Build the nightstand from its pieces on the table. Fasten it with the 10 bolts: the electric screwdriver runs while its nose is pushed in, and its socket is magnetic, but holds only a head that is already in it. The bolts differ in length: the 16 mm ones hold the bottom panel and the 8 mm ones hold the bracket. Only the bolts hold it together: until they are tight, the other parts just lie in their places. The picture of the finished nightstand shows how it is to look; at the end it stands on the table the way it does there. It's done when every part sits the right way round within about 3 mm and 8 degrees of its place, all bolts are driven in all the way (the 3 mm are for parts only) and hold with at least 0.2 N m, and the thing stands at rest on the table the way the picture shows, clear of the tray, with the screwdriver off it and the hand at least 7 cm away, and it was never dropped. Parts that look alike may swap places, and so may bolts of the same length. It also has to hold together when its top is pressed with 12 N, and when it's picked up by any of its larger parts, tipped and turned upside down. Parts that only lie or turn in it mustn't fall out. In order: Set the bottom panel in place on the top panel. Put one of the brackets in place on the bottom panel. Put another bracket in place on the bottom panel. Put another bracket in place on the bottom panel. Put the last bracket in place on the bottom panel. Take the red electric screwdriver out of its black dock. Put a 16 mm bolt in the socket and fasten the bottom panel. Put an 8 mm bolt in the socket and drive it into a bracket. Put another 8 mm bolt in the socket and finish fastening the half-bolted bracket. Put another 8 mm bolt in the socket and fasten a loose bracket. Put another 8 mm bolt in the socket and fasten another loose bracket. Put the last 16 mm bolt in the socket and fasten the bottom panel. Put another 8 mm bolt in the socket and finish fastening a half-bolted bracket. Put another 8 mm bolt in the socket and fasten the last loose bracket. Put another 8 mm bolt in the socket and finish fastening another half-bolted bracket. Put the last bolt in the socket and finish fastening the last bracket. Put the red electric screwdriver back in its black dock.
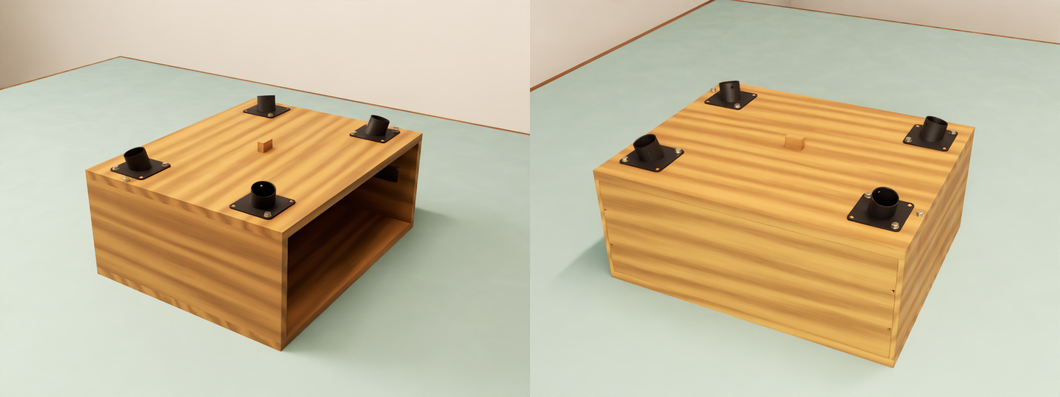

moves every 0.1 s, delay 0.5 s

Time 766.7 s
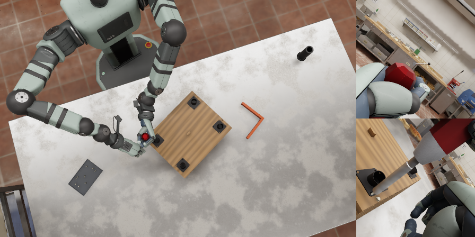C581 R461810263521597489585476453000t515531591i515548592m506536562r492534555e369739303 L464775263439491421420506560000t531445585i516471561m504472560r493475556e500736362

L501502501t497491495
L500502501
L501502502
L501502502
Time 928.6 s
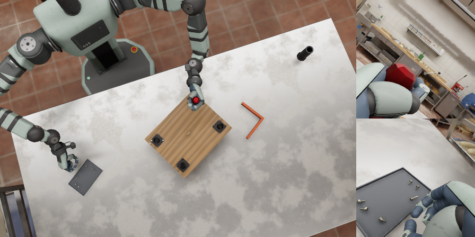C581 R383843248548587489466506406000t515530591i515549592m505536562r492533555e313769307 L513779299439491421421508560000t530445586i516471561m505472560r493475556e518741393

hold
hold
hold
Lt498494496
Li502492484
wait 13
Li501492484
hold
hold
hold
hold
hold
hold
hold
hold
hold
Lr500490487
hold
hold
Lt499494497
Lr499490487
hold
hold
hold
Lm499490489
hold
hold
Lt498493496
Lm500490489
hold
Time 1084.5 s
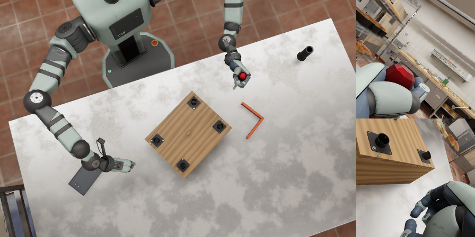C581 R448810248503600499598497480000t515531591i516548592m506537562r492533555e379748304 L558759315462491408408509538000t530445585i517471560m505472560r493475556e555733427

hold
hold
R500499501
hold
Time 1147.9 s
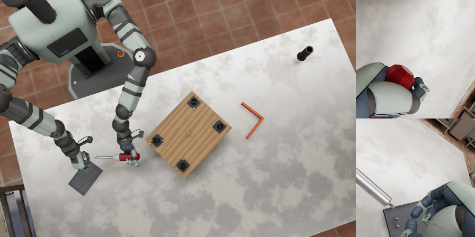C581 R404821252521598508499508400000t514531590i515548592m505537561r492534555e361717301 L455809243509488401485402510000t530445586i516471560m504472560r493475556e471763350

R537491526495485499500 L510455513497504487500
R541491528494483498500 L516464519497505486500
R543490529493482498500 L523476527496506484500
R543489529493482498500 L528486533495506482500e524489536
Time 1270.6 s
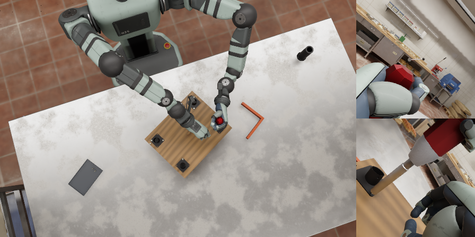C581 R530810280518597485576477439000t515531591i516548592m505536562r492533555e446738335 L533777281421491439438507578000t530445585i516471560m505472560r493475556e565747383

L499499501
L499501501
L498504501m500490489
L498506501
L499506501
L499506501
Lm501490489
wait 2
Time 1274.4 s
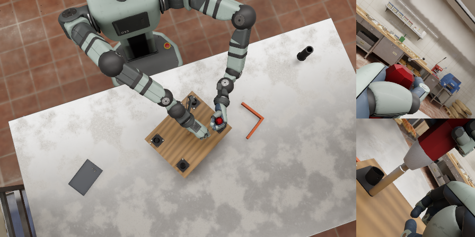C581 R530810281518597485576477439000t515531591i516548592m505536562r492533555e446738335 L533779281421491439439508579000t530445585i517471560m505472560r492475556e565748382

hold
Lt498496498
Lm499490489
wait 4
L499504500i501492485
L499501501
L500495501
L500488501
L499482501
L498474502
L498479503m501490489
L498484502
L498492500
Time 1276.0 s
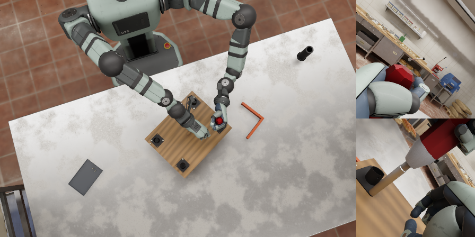C581 R530810280518597485576477439000t515531591i516548592m505536562r492533555e446738335 L533778281421492439439507579000t530445586i516471560m504472560r492475556e565748383

hold
hold
hold
L498498502
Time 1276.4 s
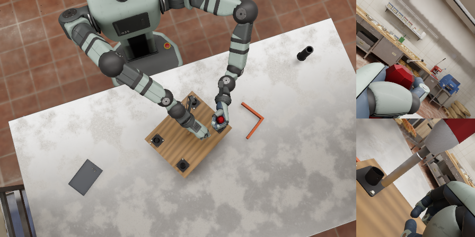C581 R530810280518597485576477439000t515531591i516548592m505536562r492533555e446738335 L533771281421490439438507578000t530445586i516471560m504472560r492475556e565743386

hold
hold
Lr500490486
hold
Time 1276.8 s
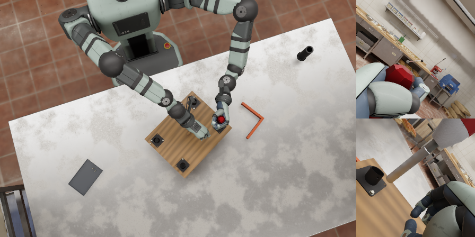C581 R530810280518597485576477439000t515531591i516548592m505536562r492533555e446738335 L533768281421490439438507579000t530445586i516471560m505472560r492475556e565742386

Li502491486
Lm500490489
hold
Lr499490487
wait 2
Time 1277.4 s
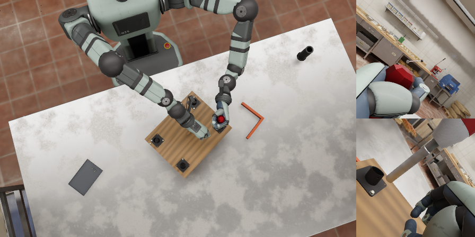C581 R530810280518597485576477439000t515531591i516548592m505536562r492533555e446738335 L533768281421490439438507578000t530445586i516471560m505472560r493475556e565742386

hold
hold
Lm499490488
hold
hold
Lm500490489
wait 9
Lm501490489
hold
hold
hold
hold
hold
Lr499490488
hold
Lt498497497m500490489
hold
hold
hold
Lt498497499
hold
hold
hold
hold
Lm499490490
hold
hold
hold
Lm500490489
hold
Lt499496498
hold
Lm501490489
hold
hold
hold
hold
R497498501 L499497502
R492495501500502499500 L501495504500498499500
R484491500501504499500 L503492508500494499500
R474486499502507500500e483484497 L506487514500491499500t498495498m500490489r500490487
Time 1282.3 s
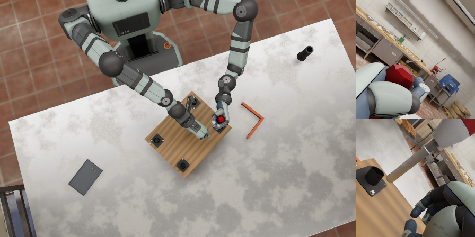C581 R530810280518597485576477439000t515531591i516548592m505536562r492533555e446738335 L533768281421490439438507579000t531445585i516471560m505472560r492475556e565742386

R464484499502510500500 L508483518500488499500
R455485499503513500500 L509483519500487499500
R450488498504515500500 L508485517500488499500
R448493497504517500500 L506488512500492499500r499490487
R448498497504519500500 L503493507501496499500
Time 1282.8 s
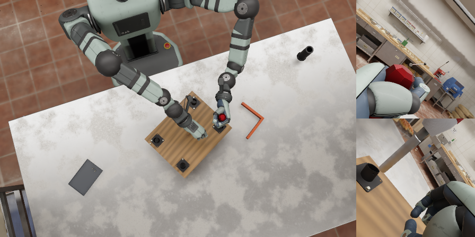C581 R525808280518597486573477435000t515531591i516548592m505536562r492533555e444735335 L535766283425491435434507575000t531445585i516471560m505472560r492475556e565740388

R448500497504519500500 L501497503501498499500
R447499497504519500500
R446499497504520500500 L498498501500500500500
R446499497504520501500
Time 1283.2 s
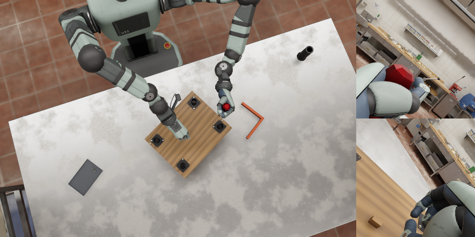C581 R506802279515598487558480421000t515531591i516548592m505536562r492533555e433724335 L540760290437491423422508562000t531445586i516471560m505472560r493475556e567736398

R446499497505519501500 Lm499490489
R447499497505519500500
R447500498504519500500 Lt498495497
R447500498504519500500
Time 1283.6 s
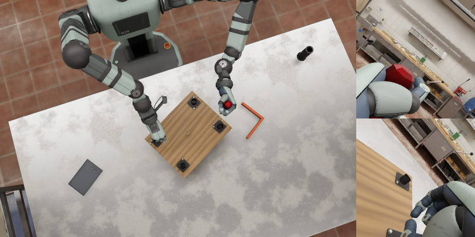C581 R484802278512599489533485407000t515531591i516548592m505536562r492533555e423717336 L541759290440492421420508560000t531445586i516471560m505472560r493475556e567735401

R448499498504519500500
R447499498504520500500
R447499497504519500500e478501499
R446500497505519501500 Lt498496496m500490489
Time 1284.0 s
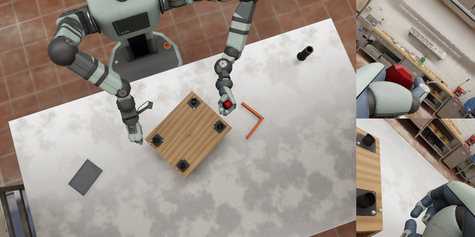C581 R461802276509599492505492400000t515531591i516548592m505536562r492533555e413713337 L541759291439491421420508560000t531445586i516471560m504472560r493475556e568735401

R447499497505519500500
R448500498504519500500
R449503498504519500500 Lm501490488
R453509498504518500500
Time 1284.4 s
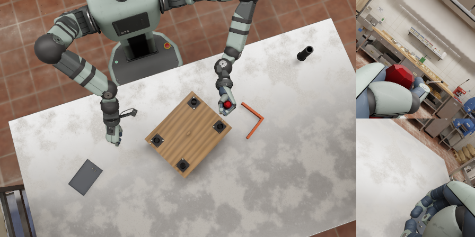C581 R439802275508600496476498403000t515531591i516548592m505536562r492533555e404711338 L541759291439491421420508560000t531445586i516471560m504472560r493475556e568735401

R459519498503516500500 Lt498496499
R466528499503514501500 Lr499490487
R472537500503513501500 Lt498497499
R476541500502512500500 L499499501m500490489
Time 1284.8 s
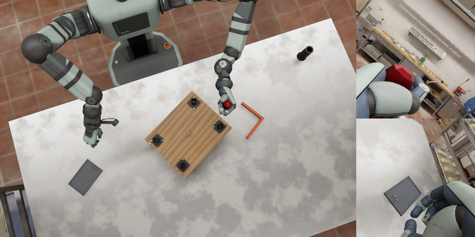C581 R420802274507600500453503412000t515531591i516548592m505536562r492533555e394711338 L541759291439491421420508560000t530445584i516471560m504472560r493475556e568735401

R480540500502510500500
R483533500501508500500
R488522500501506500500
R493512500
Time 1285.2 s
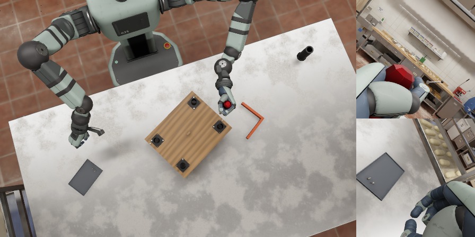C581 R400812273507600504432508428000t515531591i516548592m505536562r492533555e389715335 L540759291439491421420508560000t530445585i516471560m505472560r493475556e568735401

R497505501500502500500
hold
hold
hold
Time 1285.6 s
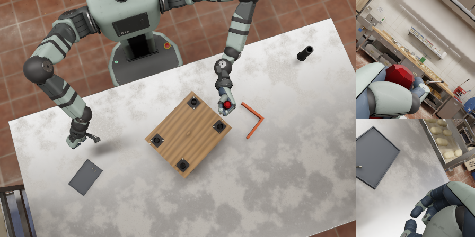C581 R393828273508600506422510438000t515531591i516548592m505536562r492533555e389725326 L540759290439491421420508560000t530445585i516471560m505472560r493475556e568735401

hold
hold
hold
B499494506
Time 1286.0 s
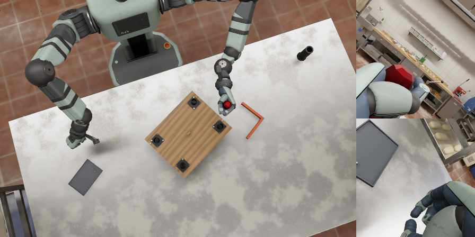C581 R392830273508599506420510440000t515531591i516548592m505536562r492533555e389728325 L540759291439491421420508560000t530445585i516471560m505472560r493475556e568735401

B498482518
Lm499490489 B497467534
B496454547
B495446554
Lm500490489 B495444555
B495449551
B496459542
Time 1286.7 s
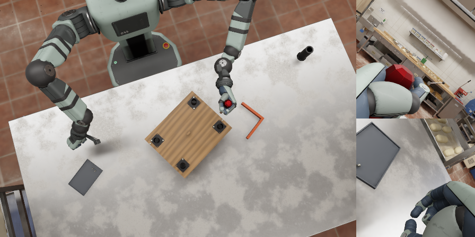C581 R393830271508600506422510438000t515531591i516548592m505536562r492533555e388728323 L542759292441491420419507558000t530445585i516471560m505472560r493475556e565735403

B497473529
B499487514
B497490511
B492481521
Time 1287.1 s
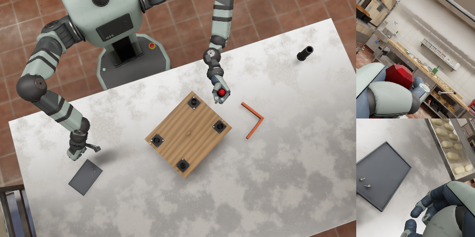C581 R393830259507599507432510427000t515531591i516548592m505536562r492533555e382728310 L536758302454491412411508546000t530445585i516471560m504472560r492475556e545735415

B486466537
B482454549
B480448555
Lm501490489 B481447555
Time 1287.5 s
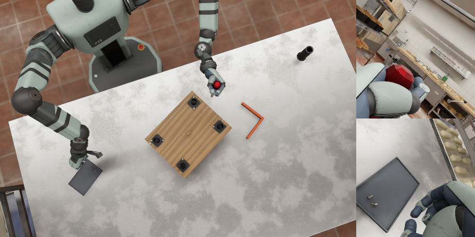C581 R396831252507599508439510422000t515531591i516548592m505536562r492533555e381728301 L534759308462492408407508537000t530445585i516471560m504472560r492475556e532735421

B483454548
B487465538
B492479524
hold
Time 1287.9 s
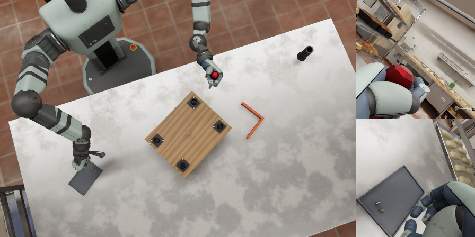C581 R399830249505600508447510416000t515531591i516548592m505536562r492533555e377728296 L532759318471491405404507528000t530445585i516471560m504472560r492475556e517735431

hold
hold
hold
hold
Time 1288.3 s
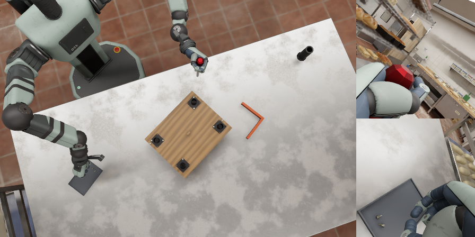C581 R400831242505599509460511409000t515531591i516548592m505536562r492533555e374728287 L521759330486492401401508514000t530445585i516471560m505472560r492475556e493735440

Lm500490490
hold
hold
hold
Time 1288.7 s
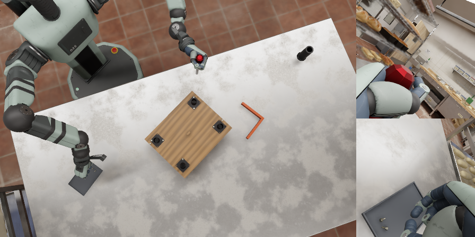C581 R402830243504599509461510408000t515531591i516548592m505536562r492533555e374728286 L522759332487491401401507512000t530445585i516471560m505472560r492475556e490735441

hold
Lm499490489
hold
hold
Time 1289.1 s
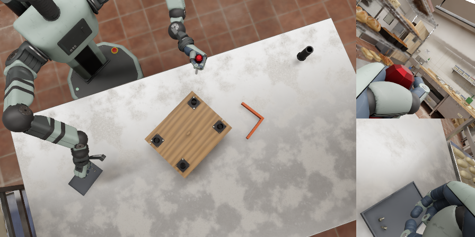C581 R401830242504599509461510409000t515531591i516548592m505536562r492533555e374728286 L521759332487491401401508512000t530445585i516471560m505472560r492475556e490735441

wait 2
Lm500490489
R498502500
R498507500
R497513500
R497518499 Lm501490489
R496519499
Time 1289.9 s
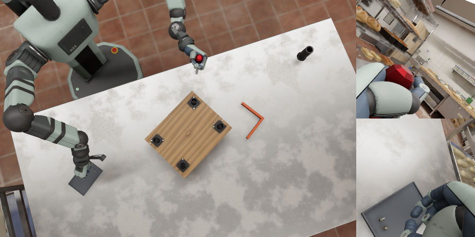C581 R402830242504599509461510408000t515531591i516548592m505536562r492533555e374728286 L522759332487491401401508512000t530445585i516471560m504472560r492475556e490735441

R497516499
R497510500
hold
R499500501 Lm500490489
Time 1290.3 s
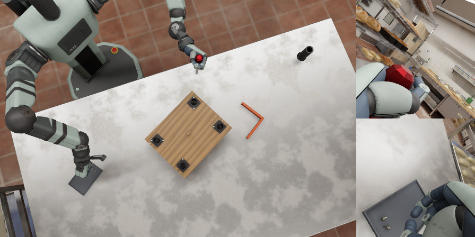C581 R401834242504599509461510409000t515531591i516548592m505536562r492533555e374730285 L522759332487491401401508512000t530445585i516471560m504472560r492475556e490735441

hold
hold
hold
hold
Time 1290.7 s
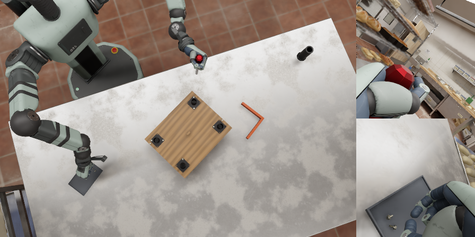C581 R400840242504599509461510409000t515531591i516548592m505536562r492533555e376734283 L522759332487491401401508512000t530445585i516471560m505472560r492475556e490735441

hold
hold
hold
hold
hold
hold
hold
Lm499490489
hold
hold
Li501491486
Lm500490489
hold
hold
hold
hold
Li502491486m501490489
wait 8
Lm500490489
hold
hold
hold
hold
hold
hold
hold
Lr500490487
hold
R499501501 Lm499490489
R499505501
R499511502500499500500
R500517503
R500520502500499500500
R500517501500499500500 Lm500490489
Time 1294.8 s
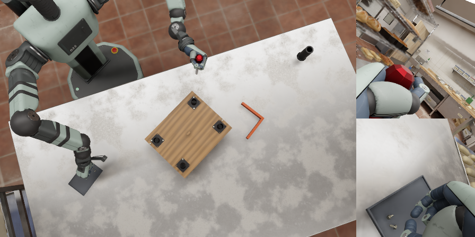C581 R400840242504599509461510408000t515531591i516548592m505536562r492533555e376735283 L522759332487491401401508512000t530445585i516471560m505472560r493475556e490735441

R499512501
R499507501
R499504501500500499500 Lr499490487
R499502501 Lm501490489
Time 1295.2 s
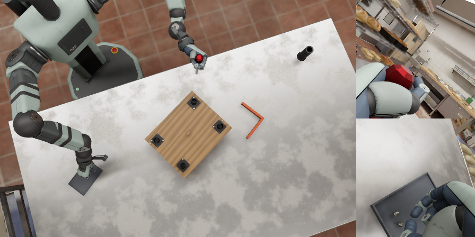C581 R400845243504599509462510408000t515531591i516548592m505536562r492533555e378738282 L522759332487491401401508512000t530445585i516471560m504472560r493475556e490735441

R499502500
Li502491486
R499501501
Ri499501501
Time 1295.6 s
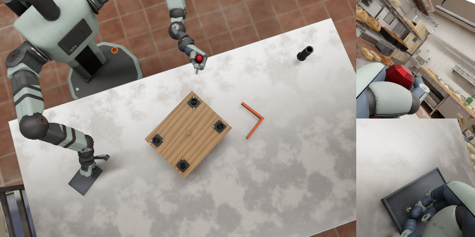C581 R401851243504599510463510408000t515531591i516548592m505536562r492533555e380742281 L522759332487491401401508512000t530445585i516471560m504472560r493475556e490735441

hold
hold
hold
hold
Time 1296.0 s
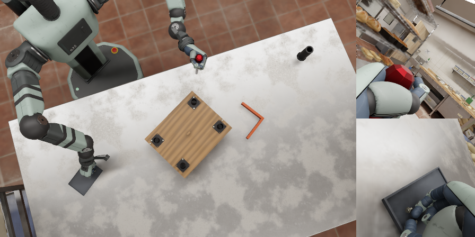C581 R401851243504599509463510408000t515531591i516548591m505536562r492533555e380743281 L522759332487491401401508512000t530445585i516471560m505472560r493475556e490735441

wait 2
Ri499501502 Lm500490488
hold
Rt500503500i500498501
Rt500505500i501495500
Lm499490489
Rt500504500
Rt500501498i500499499
Rt500502498i500498498m500500498r500500498
Rm500500497 Lm500490489
Rt500504499i500496499r500500497
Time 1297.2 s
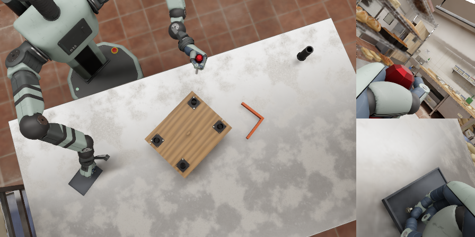C581 R401851242504599509463510408000t515534591i516545592m505536562r492533555e379742281 L522759332487491401401508512000t530445585i516471560m505472560r493475556e490735441

Rm500500497
Rt501504498m500500497r500500498
Rr500500498
hold
